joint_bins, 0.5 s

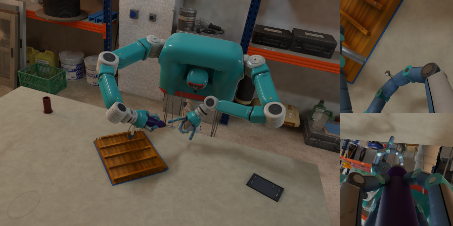R joints 79 46 -89 68 -24 89 5, 433 -143 181, -63 62 -48, -78 -50 38, 29, tips 0 -21 122, 21 0 122, 0 22 122, -21 0 122. L joints 66 35 -86 128 -148 56 -38, 321 -30 87, 27 -60 -76, -91 -41 0, 0, tips 0 5 111, 83 0 118, 0 -5 111, -83 0 118. Torso joints 424. Base. Camera 1486 69 915, -84 -12 -53, -21 97 12

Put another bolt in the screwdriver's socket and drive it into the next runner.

138 144 118 163 128 98 146 29 128 128 128 128 128 128 128 128 128 128 128 128 128 128 128 128 128 128 128 0 128 128 128 128 128 128 128 128 128 128 128 128 127 128 128 128
